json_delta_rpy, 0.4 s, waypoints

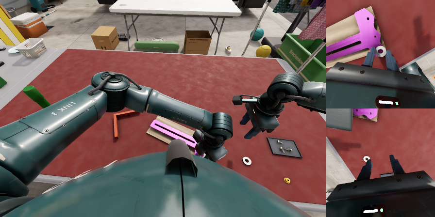R 391 -278 880, 0 0 -100, 100 1 0, 50. L 310 -127 801, 1 0 -100, -83 -56 0, 31. Base. Camera 105 7 1322, 63 6 -78, 10 -100 0

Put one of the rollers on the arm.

{"right": {"rotation": {"roll": 0.0, "pitch": -0.1, "yaw": 0.1}}, "left": {"position": {"x": -0.1, "y": 0.3, "z": -6.7}, "grip": 0.18}, "base": {"forward": 0.0, "left": -0.1, "turn_left": 0.0}}
